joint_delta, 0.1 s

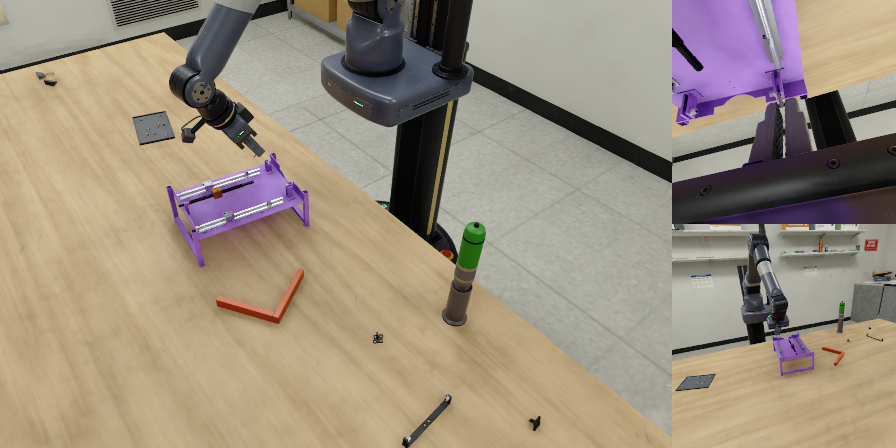R joints -6 60 76 6 76 6, 451 63 143, -53 4 -85, -5 -100 -1, 6. Torso joints 590. Base. Camera 936 974 842, -46 -58 -67, -79 61 1

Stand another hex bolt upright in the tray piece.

R450525468544534551494 B500500500
